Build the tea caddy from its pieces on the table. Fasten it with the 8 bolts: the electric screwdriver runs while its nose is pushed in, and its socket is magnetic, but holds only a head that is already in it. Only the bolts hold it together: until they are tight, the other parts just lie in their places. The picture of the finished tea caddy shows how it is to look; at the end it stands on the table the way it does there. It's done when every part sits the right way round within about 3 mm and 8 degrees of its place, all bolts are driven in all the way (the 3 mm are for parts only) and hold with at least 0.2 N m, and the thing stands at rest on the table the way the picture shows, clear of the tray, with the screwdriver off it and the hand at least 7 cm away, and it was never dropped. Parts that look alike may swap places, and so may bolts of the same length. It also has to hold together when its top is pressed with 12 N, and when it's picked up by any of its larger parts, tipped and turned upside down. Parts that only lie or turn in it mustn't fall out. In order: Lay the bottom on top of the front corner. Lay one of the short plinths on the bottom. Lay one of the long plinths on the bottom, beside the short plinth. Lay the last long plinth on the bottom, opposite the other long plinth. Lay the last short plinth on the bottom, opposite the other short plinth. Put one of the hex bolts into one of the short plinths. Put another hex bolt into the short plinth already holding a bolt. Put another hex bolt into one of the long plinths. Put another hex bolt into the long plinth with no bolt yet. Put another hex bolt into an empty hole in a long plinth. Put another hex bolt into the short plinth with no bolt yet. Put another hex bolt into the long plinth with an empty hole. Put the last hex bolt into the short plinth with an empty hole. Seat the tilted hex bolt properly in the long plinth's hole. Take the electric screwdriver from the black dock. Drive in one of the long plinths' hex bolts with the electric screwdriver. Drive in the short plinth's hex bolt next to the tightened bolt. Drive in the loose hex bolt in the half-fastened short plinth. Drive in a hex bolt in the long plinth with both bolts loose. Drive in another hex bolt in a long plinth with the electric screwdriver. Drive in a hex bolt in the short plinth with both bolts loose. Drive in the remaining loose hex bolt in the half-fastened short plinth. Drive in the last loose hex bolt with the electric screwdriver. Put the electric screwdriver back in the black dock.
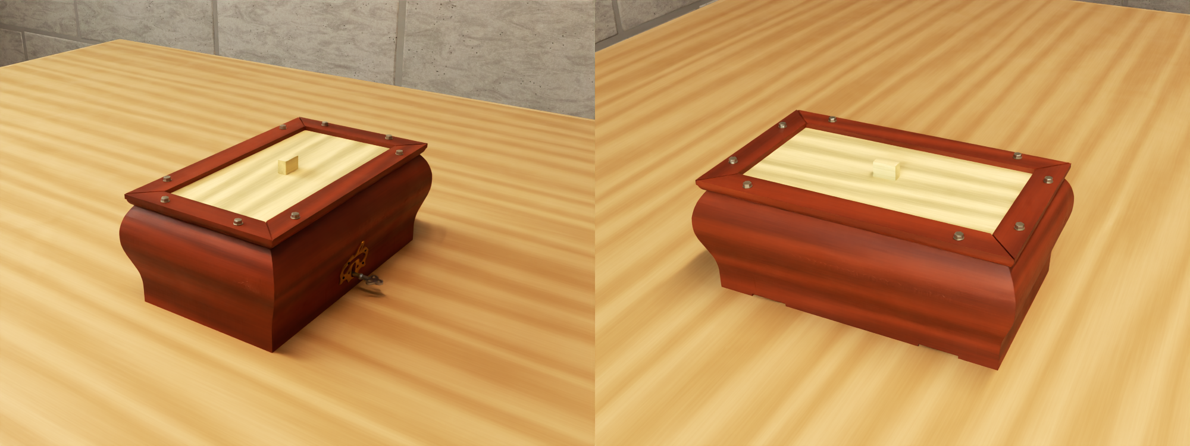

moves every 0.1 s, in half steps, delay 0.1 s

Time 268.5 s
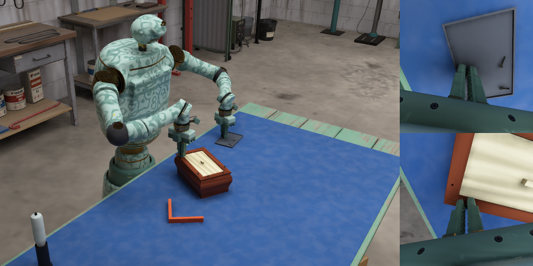C527 R487748677500600501583500445006e428702636 L537772768501600499561499421006e531713840

hold
hold
R499500499
hold
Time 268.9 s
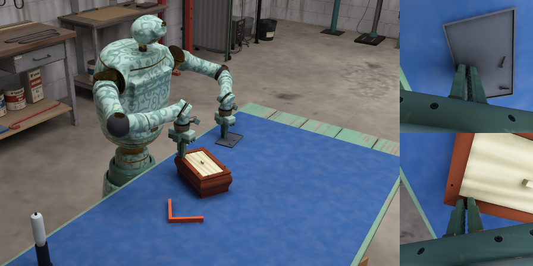C527 R487749677500600501584501445006e429691633 L537772768501600499562499421006e533710840

hold
hold
hold
hold
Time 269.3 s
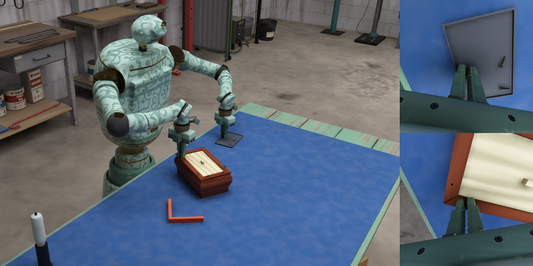C527 R487749677500600501583501445006e429691633 L537772768501600499561499421006e533710840

hold
hold
hold
hold
